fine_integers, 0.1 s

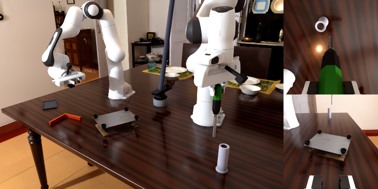R 416 -356 207, 3 99 -10, 100 -3 0, 20. L 460 563 344, 0 3 -100, 94 -33 -1, 28. Camera 1250 854 632, -73 -59 -35, -63 78 -2
41624,-35633,20707,-13129,-12652,-11801,1964,46023,56324,34394,-25443,-18038,-340,2807

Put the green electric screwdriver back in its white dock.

41621,-35624,20713,-13127,-12652,-11795,1964,43921,59226,33175,-24906,-18753,-329,0
